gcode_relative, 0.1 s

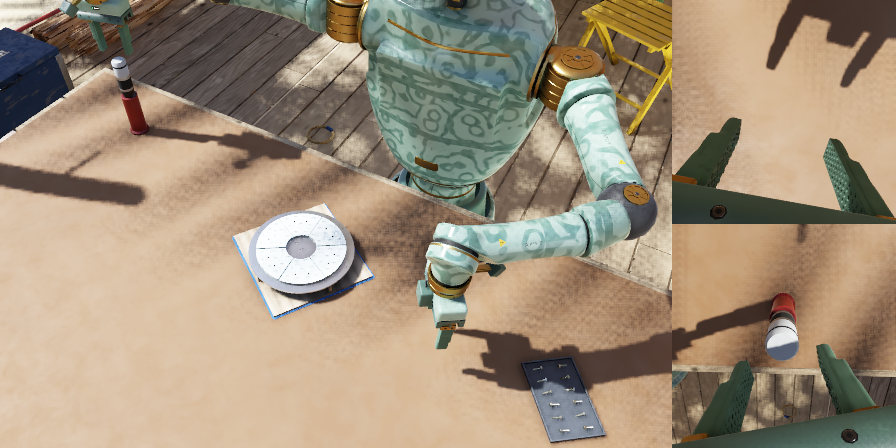R 378 -708 237, 0 0 -100, 26 -97 0, 56. L 579 208 77, 0 -1 -100, 83 56 -1, 73. Base. Camera 1157 340 976, -57 -34 -75, -51 86 0

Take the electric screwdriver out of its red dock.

T1 G91 G1 X1.4 Y-0.4 Z-2.0
